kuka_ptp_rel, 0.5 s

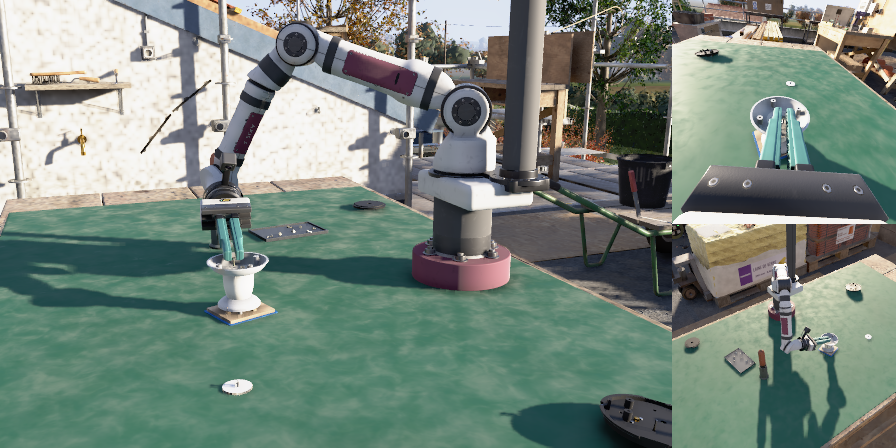R joints 29 63 90 30 102 -8, 407 17 91, 11 95 -29, 99 -11 1, 6. Camera 615 1044 391, -33 -91 -24, -94 34 -1

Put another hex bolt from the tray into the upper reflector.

PTP_REL {A1 0.01, A2 0.58, A3 -0.27, A4 0.10, A5 -0.19, A6 -0.19}
GRIP(0.0)
